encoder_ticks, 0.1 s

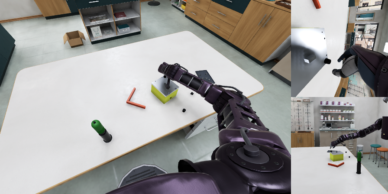R joints 45 48 -55 82 18 -45 -3, 627 -330 903, 38 -60 -70, 84 55 -1, 16, tips 12 20 105, 13 59 106, 5 37 62, -8 34 56, -18 33 50. Torso joints 715. Base. Head -18 54. Camera 121 -26 1426, 56 -18 -81, -31 -95 0
2555,2591,1426,2979,2249,1538,2019,16,12,20,105,13,59,106,5,37,62,-8,34,56,-18,33,50,715,0,0,2048,1842,2661

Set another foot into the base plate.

2594,2603,1428,2966,2425,1468,1986,16,13,19,105,13,59,106,5,37,61,-8,33,55,-18,33,50,715,0,0,2048,1842,2662
